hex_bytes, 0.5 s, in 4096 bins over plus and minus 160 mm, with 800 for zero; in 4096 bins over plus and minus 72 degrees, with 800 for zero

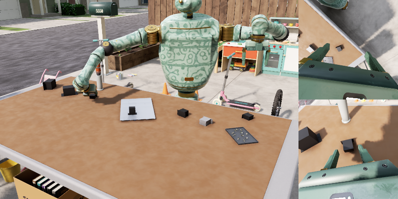R -393 614 1673, 6 61 79, 100 -1 -7, 60. L 567 390 1478, 0 100 0, 100 0 -4, 110. Base. Camera 662, -1 37 93, 100 3 0

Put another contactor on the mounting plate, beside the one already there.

7F77E49E08138097F673E800800800800800800000800800800
